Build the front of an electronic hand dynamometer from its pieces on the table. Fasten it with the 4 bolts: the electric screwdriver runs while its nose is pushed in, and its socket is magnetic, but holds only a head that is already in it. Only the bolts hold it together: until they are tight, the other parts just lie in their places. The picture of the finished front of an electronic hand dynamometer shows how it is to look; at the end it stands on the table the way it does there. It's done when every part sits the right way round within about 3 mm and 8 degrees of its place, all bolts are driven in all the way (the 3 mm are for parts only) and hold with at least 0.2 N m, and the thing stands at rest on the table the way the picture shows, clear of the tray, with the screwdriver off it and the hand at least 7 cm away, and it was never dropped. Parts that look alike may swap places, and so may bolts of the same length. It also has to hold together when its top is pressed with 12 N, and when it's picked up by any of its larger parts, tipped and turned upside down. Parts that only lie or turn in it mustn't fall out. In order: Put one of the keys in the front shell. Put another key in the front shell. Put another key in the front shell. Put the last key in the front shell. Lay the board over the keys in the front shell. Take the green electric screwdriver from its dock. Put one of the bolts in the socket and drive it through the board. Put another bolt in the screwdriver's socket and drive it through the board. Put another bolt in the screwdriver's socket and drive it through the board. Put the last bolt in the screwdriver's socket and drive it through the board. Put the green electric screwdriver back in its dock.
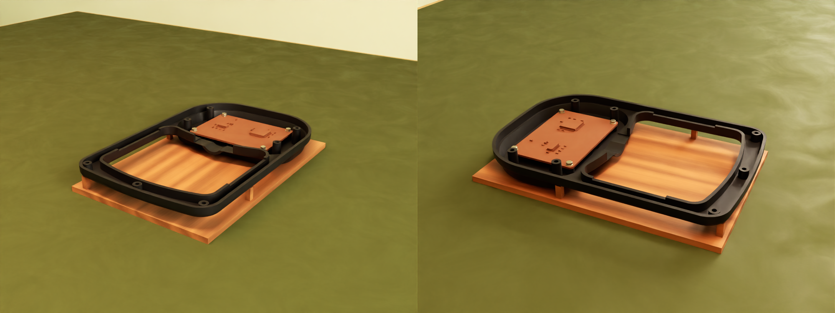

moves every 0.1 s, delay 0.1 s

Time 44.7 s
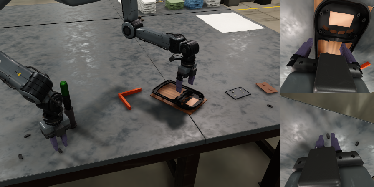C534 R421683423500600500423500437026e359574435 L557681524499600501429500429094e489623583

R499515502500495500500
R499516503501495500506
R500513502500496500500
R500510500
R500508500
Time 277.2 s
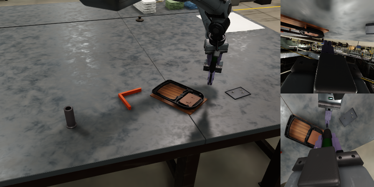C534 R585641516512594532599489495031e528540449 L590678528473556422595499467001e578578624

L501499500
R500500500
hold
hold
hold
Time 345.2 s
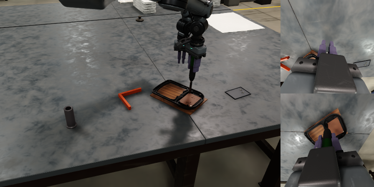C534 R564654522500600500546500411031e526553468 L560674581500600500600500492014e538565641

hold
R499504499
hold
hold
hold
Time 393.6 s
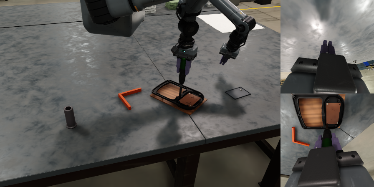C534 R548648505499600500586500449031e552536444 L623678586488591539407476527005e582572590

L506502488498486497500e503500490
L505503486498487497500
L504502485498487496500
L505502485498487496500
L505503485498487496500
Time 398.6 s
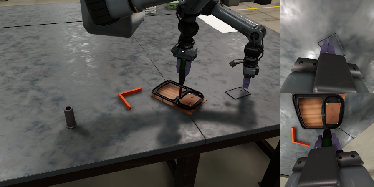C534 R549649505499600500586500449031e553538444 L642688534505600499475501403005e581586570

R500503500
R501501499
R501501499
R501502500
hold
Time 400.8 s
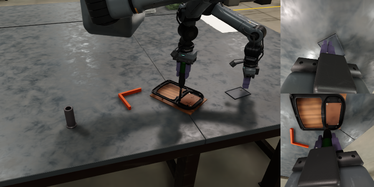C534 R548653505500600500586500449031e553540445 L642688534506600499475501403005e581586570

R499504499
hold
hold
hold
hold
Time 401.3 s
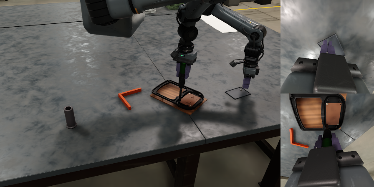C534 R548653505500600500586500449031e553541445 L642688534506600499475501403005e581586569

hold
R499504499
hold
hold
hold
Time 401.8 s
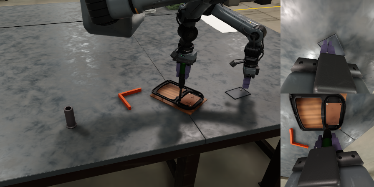C534 R548654505500600500586500449031e553541445 L642688534506600499475501403005e581586569

hold
hold
hold
R499504500
hold
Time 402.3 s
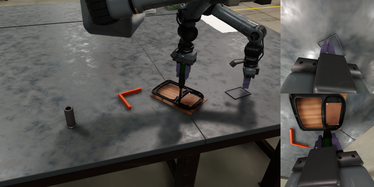C534 R548654505500600500586500449031e553541445 L642688534506600499475501403005e581586569

hold
hold
hold
hold
R499503499
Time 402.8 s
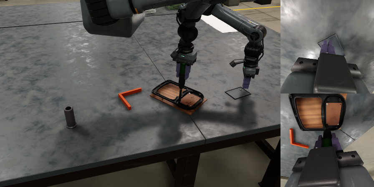C534 R548654505500600500586500449031e553541445 L642688534506600499475501403005e581586569

hold
hold
hold
hold
hold
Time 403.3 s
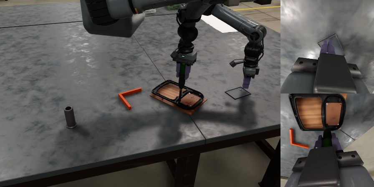C534 R548654505500600500586500449031e553541445 L642688534506600499475501403005e581586569

hold
hold
R499504499
hold
hold
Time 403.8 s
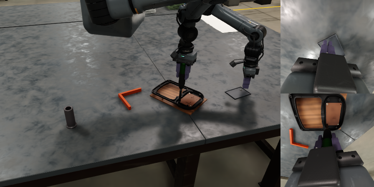C534 R548654505500600500586500449031e553541445 L642688534506600499475501403005e581586569

hold
hold
hold
hold
hold
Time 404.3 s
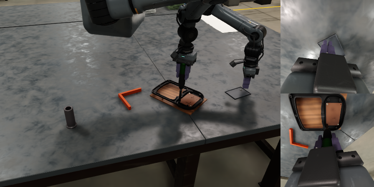C534 R548654505500600500586500449031e553541445 L642688534506600499475501403005e581586569

hold
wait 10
R500501499
R502499498500500502500
R507499495503500505500
R511501492505500509500
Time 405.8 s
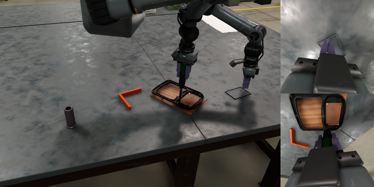C534 R550653504496600502586505450031e553541442 L642688535506600500475501403005e581586570

R514503491506500510500
R514504491506500511500e499507481
R513505491505501511500
R513505490505500510500
R513506491506500510500
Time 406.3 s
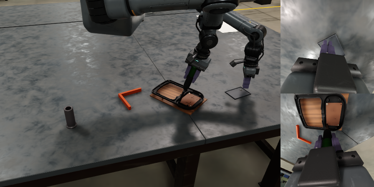C534 R557655499474595515582530452031e552546431 L642688534506600500475501403005e581585569

R513506491506500511500
R512506492505500510500
R510505493504500508500
R508501495502500505500
R505497497
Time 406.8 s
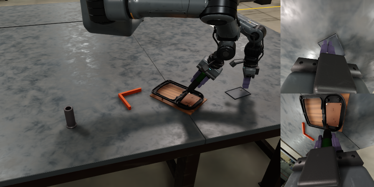C534 R563657495458587525575549455031e552552429 L642688534506600500475501403005e581585569

R503496499
hold
hold
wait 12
R500499500500500501500
hold
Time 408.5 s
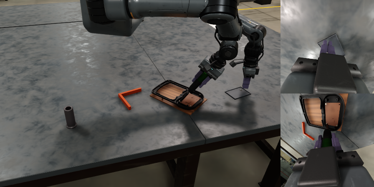C534 R564656495458587524575548455031e552551429 L642688534505600499475501403005e581585569

hold
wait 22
L500501499
L500505499500502500500
L499508498
L499507498500501500500
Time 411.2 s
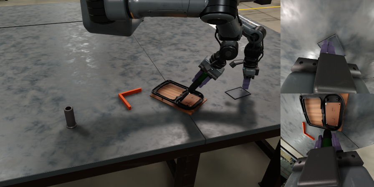C534 R564656495458587524575549455031e552551429 L642690534506600499473501404005e580586567

L499505499500501500500
L500504501
L500503501
L498502500
L497502500
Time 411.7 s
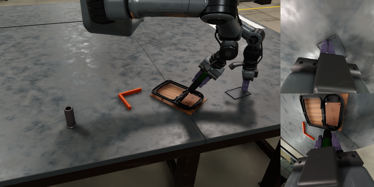C534 R564656495458587524575549455031e552551429 L641692534505600499472501404005e580588566

L496501501
L496500501
L496500502
L495500501
L495501501
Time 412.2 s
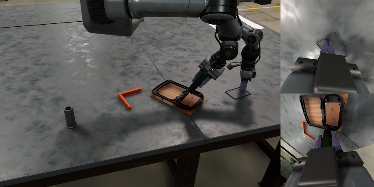C534 R564656495458587524575549455031e552551429 L638692535506600499472501404005e580588571

L496502501
L498503501
L499503500
L499503500
L500502500
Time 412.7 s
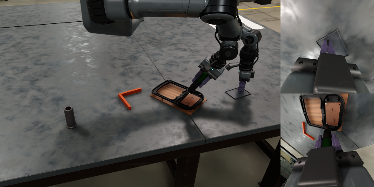C534 R564656495458587524575549455031e552551429 L637693535505600499472501404005e579588572

L500502500500500500495
hold
hold
hold
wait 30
R500497500 L500500501
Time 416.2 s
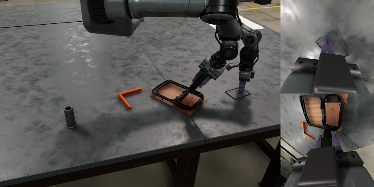C534 R564656495458587524575549455031e552551429 L637693535505600499472501404002e579589572

R501491499 L500493501
R500485500499500498500 L498485502
R495480503497500493500 L493478507499497503500
R488479506494500489500 L486478514499494507500
R483479510492500487500 L479483520499491511500
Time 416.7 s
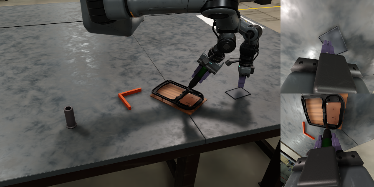C534 R562648496467592520579539453031e551544427 L634685538501600499476499403002e580585580

R480479512491500486500 L473490524499489513500
R480480511491500485500e498473517 L470492525499489514500e497495521
R482481511492499485500 L470493524498489514500e498491520
R488483512494500484500 L473492518498489513500e499490515
R495487513497500484500 L474492512499489513500
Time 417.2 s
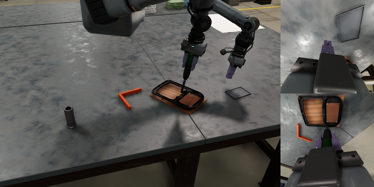C534 R552638503496600504586506449031e550530436 L619680551478597494498494400002e579581591

R507494513501500484500 L475493503499489513500e501495502
R517500513505500484500 L476495495499489514500
R522502513508500484500 L480496486498489514500e504498490
R522502513509500484500 L480498478498488513500e505499486
R522502514508500484500 L481498472499489513500e505500481
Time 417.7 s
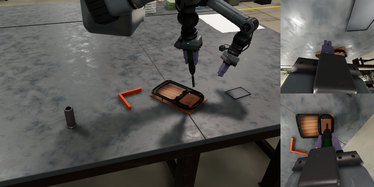C534 R561638510526596513584484448031e550530441 L606678547456589485521494403002e580580588

R523503515508500484500 L482499467499489513500e505502476
R522504514508500484500 L482501465499489513500e504504476
R521503512507500486500 L484500467498490512500e502503478
R516506508505500491500 L488501476499492509500e501502485
R511507505503500496500 L493501485499495505500
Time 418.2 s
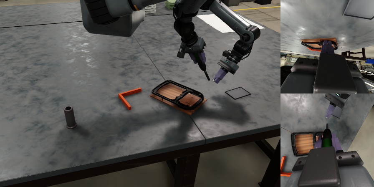C534 R572640517550583524578469445031e552535443 L596678530441577474540500408002e582581577

R506505503501500498500 L497500493499497502500
L499500498500499501500
hold
hold
hold
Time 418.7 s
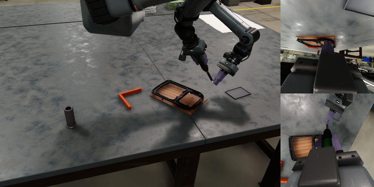C534 R573641518551582525577468445031e552537443 L596678528440575472543500410002e582582576

hold
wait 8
R501501501
R503504502
R504505503
R503504503 L501499500
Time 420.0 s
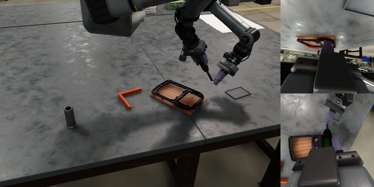C534 R574643518551582524577468445031e553538444 L596678528440575472542500409002e582582576

R502503502
R502502501
R501501500
R501501500
R500501500
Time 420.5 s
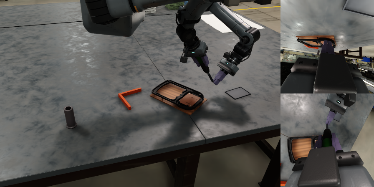C534 R575644519551582525577468445031e553539444 L596678528440575472542500409002e582582576

R499502499
hold
R499502499
hold
hold
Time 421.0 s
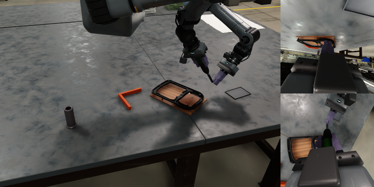C534 R575645519551582525577468445031e553540444 L596678528441575472542500409002e582582576

R500501500
hold
L499500500
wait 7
R501500500
R502499500e500497504
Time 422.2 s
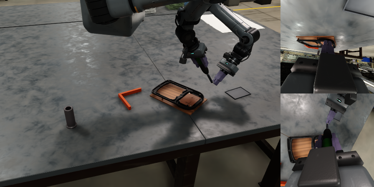C534 R574645519551582525577468445031e553540444 L596678528441575472542500409002e582582576

R503499500
R503499500
R503499500 L500499500
R503499501500501499500
R503499501
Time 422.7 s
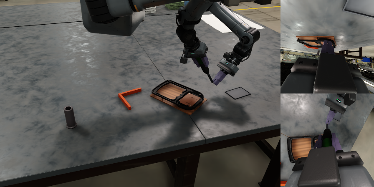C534 R575645518551583525578468445031e553539445 L596678528441575472542500409002e582582575

R503499502
hold
hold
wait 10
R500501501
hold
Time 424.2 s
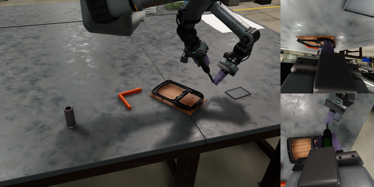C534 R576645519551582524577468445031e553539445 L596678528441576472542500409002e582582575

R499502502
R498502502
R498502502
R498501502
hold
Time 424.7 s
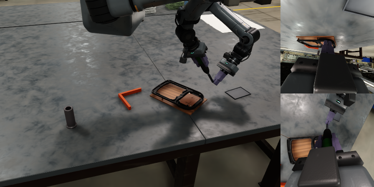C534 R575645519552582524576467444031e553540446 L596678528440575472542500409002e582582575

R499501502
hold
hold
L500498499
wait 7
R501501500
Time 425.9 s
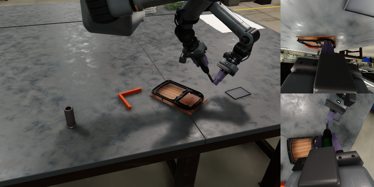C534 R575645519553582523576467444031e553540447 L596678528441576473542500409002e582582575

R503502500
R503502500500498501500
R502502500498496500500
R501502500496492498500
R501501501493488497500
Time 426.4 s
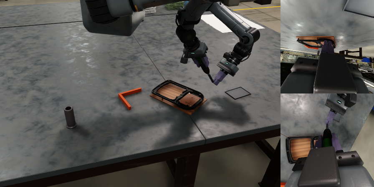C534 R575645519552582525579464451031e553539446 L596678528441576472542500409002e582582576

R501501501491487496500
R501501501491486496500
R501501500491485496500e500503498
R501501500491485495500
R500502500491485495500
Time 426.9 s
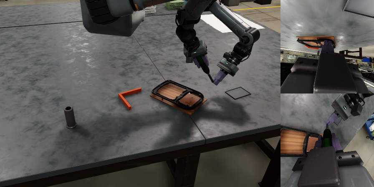C534 R575645519552582524585452480031e553538448 L596678528441576472542500409002e582582576

R501501501491485496500e500499501
R501501500491485496500e502506496
R501501500491485496500
R501502500491485496500
R501502500491485495500e500501501
